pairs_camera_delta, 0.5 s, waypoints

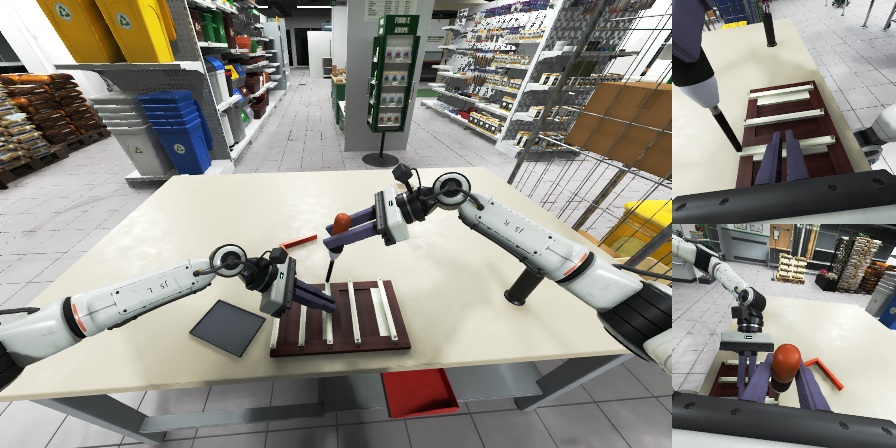R -11 27 514, -87 33 37, 10 -62 78, 36. L -16 197 552, 75 49 44, 6 61 -79, 8. Base. Head -4 38. Camera 532, 0 -79 -61

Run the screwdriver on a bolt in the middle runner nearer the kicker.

R: position x=-12 y=+0 z=+2 rotation rx=-0.3 ry=+2.5 rz=-2.8 grip=-35 | L: position x=-2 y=+7 z=+4 rotation rx=-0.4 ry=-0.4 rz=+0.6 grip=+1 | base forward=+0 left=+0 turn_left=+0.0
